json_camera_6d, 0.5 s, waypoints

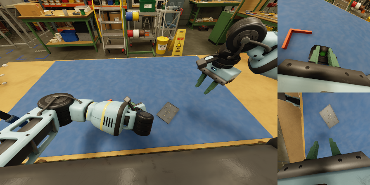R 283 -21 410, 0 64 76, -42 -69 59, 36. L -57 75 540, -35 -19 92, 90 -34 28, 27. Base. Head -4 50. Camera 1342, 0 -64 -77
{"right": {"position": [0.283, -0.021, 0.410], "rotation": [-0.908, 0.320, -0.268, -0.418, -0.694, 0.586], "gripper": 0.036}, "left": {"position": [-0.057, 0.075, 0.540], "rotation": [-0.254, -0.922, -0.292, 0.900, -0.336, 0.277], "gripper": 0.027}, "base": [0.000, 0.000, 0.000], "head": [-0.071, 0.872]}

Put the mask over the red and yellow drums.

{"right": {"position": [0.284, -0.021, 0.410], "rotation": [-0.909, 0.318, -0.270, -0.417, -0.699, 0.581], "gripper": 0.036}, "left": {"position": [-0.057, 0.077, 0.541], "rotation": [-0.255, -0.923, -0.289, 0.900, -0.336, 0.278], "gripper": 0.000}, "base": [0.000, 0.000, 0.000], "head": [-0.071, 0.872]}
